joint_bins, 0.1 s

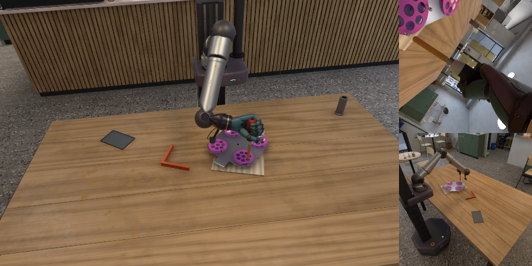R joints 1 60 -18 76 -84 -91 -43, 680 103 202, 76 63 -16, -65 76 -9, 0, tips 35 60 104, 19 34 72, 5 33 71, -9 30 66, -22 30 63. Torso joints 665. Base. Camera 1455 -187 877, -78 5 -62, 10 99 -4

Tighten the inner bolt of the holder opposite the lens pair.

127 124 128 137 128 128 123 0 128 128 128 128 128 128 129 128 128 128 128 128 128 128 128 128 128 128 128
